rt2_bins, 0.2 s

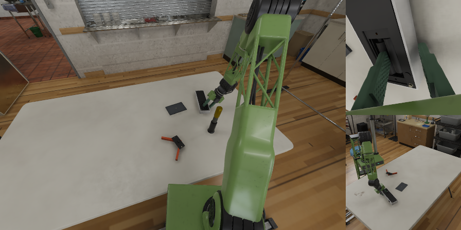R 773 -44 19, -2 45 -89, 7 -89 -45, 43. Base. Head 2 48. Camera 19 197 747, 67 2 -74, 3 -100 0

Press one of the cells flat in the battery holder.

0 128 128 127 128 128 128 149 128 128 128 128 128
